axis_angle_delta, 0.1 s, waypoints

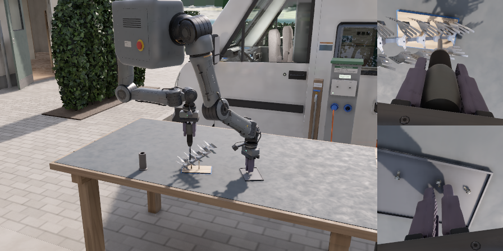R 425 -243 25, -1 0 -100, 28 96 0, 11. L 230 5 207, 0 0 -100, -62 78 0, 37. Base. Camera -932 -1284 820, 63 71 -31, 74 -67 -1

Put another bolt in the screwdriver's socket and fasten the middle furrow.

right position: 0.1 0.0 0.0
left position: 0.0 -0.1 0.0; rotation: 0.65 -0.73 0.20 0.2; gripper: 0.0
base: 0.0 0.0 0.0
